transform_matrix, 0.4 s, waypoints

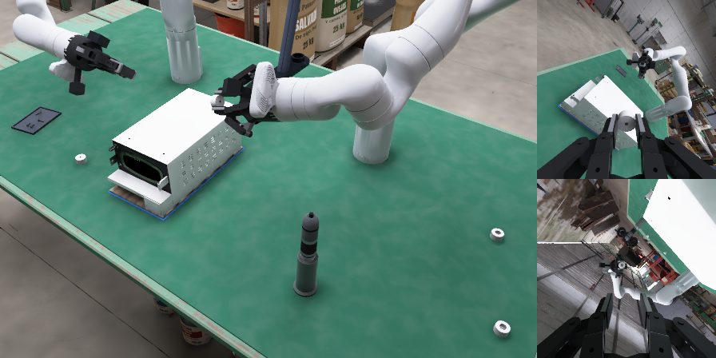R 450 -122 266, -1 100 0, -71 -1 -71, 38. L 452 184 299, 0 -93 -37, -65 -28 71, 24. Camera 1078 749 826, -61 -45 -65, -60 80 1
right matrix: 0.706 -0.708 -0.010 0.450 0.009 -0.006 1.000 -0.122 -0.708 -0.706 0.002 0.266; gripper: 0.038
left matrix: 0.761 -0.648 -0.002 0.452 -0.243 -0.283 -0.928 0.184 0.601 0.707 -0.373 0.299; gripper: 0.024

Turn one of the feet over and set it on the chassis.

right matrix: 0.706 -0.708 -0.003 0.450 0.003 -0.001 1.000 -0.056 -0.708 -0.706 0.001 0.265
left matrix: 0.729 -0.685 0.003 0.451 -0.080 -0.089 -0.993 0.070 0.680 0.723 -0.119 0.288; gripper: 0.000
